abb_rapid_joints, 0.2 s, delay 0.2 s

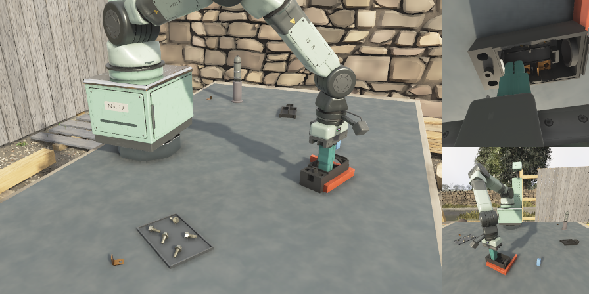R joints 22 67 34 87 -50 42 -123, 542 -30 48, 1 1 -100, 39 92 1, 0. Camera 638 -919 476, -36 84 -40, 92 39 -1
MoveAbsJ [22.3,67.0,34.5,87.2,-50.2,41.8,-122.6], vmax, fine, tool0;
g_MoveTo 0.3;

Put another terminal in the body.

MoveAbsJ [21.9,67.5,34.2,86.7,-50.4,41.5,-122.4], vmax, fine, tool0;
g_MoveTo 0.0;
